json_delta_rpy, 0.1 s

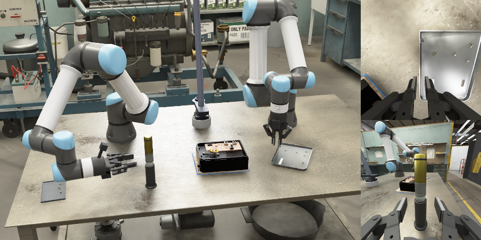R 548 -385 136, -17 99 -1, 99 17 0, 56. L 377 278 76, 0 0 -100, 51 86 0, 16. Camera 2127 -376 1045, -90 11 -43, 14 99 -3

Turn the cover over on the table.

{"right": {"position": {"x": 0.0, "y": 0.1, "z": 0.0}}, "left": {"position": {"x": -0.2, "y": -0.7, "z": -3.0}}}
